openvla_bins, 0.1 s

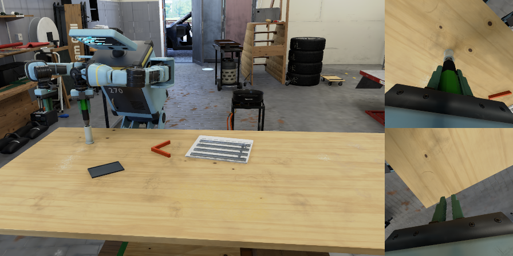R -808 -109 1753, 2 94 35, -37 33 -87, 14. L -581 -92 1686, 2 93 36, 97 -11 24, 33. Base. Camera 681, -2 -94 -35

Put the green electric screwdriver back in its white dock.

128 128 128 128 128 128 32 128 132 129 128 128 128 0 128 128 128
